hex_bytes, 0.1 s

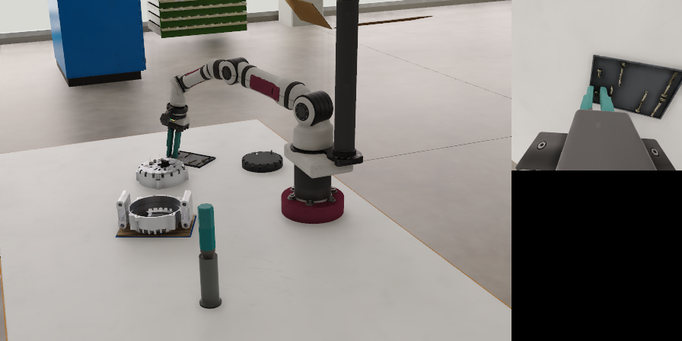R -294 783 2178, -18 98 8, 87 19 -44, 12. Camera 1561, -1 36 93, 100 2 0

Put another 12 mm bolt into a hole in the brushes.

800800800800800800FF4
